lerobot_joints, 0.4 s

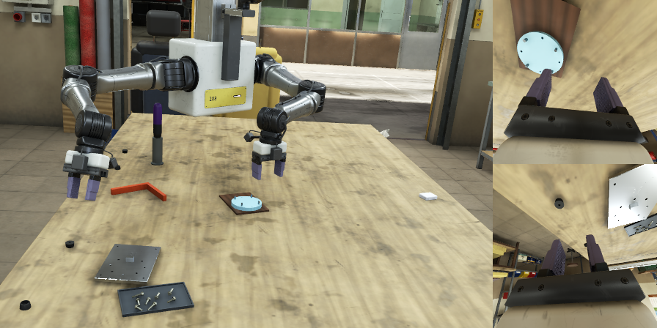R joints 102 84 -112 70 -102 63 45, 452 -771 140, 25 -33 -91, 81 58 1, 38. L joints 83 -11 -93 64 85 -86 63, 510 -175 102, 0 0 -100, 21 98 0, 72. Torso joints 247. Base. Camera 1595 -1308 633, -69 66 -31, 68 74 6
{"right_j1.pos": 101.7, "right_j2.pos": 84.0, "right_j3.pos": -111.9, "right_j4.pos": 70.3, "right_j5.pos": -102.3, "right_j6.pos": 62.7, "right_j7.pos": 45.3, "right_grip.pos": 40, "left_j1.pos": 83.4, "left_j2.pos": -11.1, "left_j3.pos": -92.9, "left_j4.pos": 64.0, "left_j5.pos": 84.9, "left_j6.pos": -85.8, "left_j7.pos": 63.4, "left_grip.pos": 77, "t1.pos": 247.0, "forward.pos": 0.0, "left.pos": 0.0, "turn_left.pos": 0.0}

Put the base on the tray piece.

{"right_j1.pos": 100.5, "right_j2.pos": 81.9, "right_j3.pos": -111.9, "right_j4.pos": 69.1, "right_j5.pos": -103.0, "right_j6.pos": 60.7, "right_j7.pos": 45.9, "right_grip.pos": 40, "left_j1.pos": 83.4, "left_j2.pos": -11.1, "left_j3.pos": -92.9, "left_j4.pos": 64.0, "left_j5.pos": 84.9, "left_j6.pos": -85.8, "left_j7.pos": 63.3, "left_grip.pos": 77, "t1.pos": 246.9, "forward.pos": -0.1, "left.pos": -0.1, "turn_left.pos": 0.0}
